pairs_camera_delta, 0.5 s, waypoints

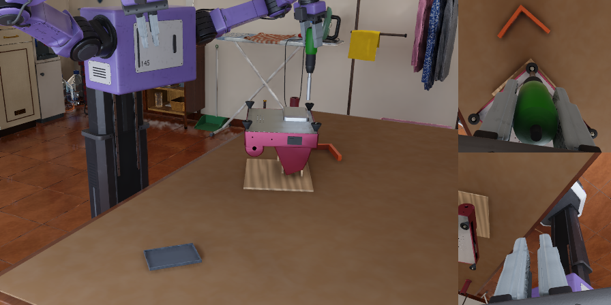R -180 -256 1151, 5 81 59, -95 22 -21, 14. L 258 -342 1567, 16 89 43, 55 28 -78, 38. Base. Camera 587, 1 -94 -33

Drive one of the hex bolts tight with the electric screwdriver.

R: position x=+0 y=+0 z=+0 rotation rx=+0.0 ry=+0.0 rz=-0.1 | L: position x=+5 y=+13 z=+7 rotation rx=+1.5 ry=+0.0 rz=+0.0 grip=-10 | base forward=+0 left=+0 turn_left=+0.0
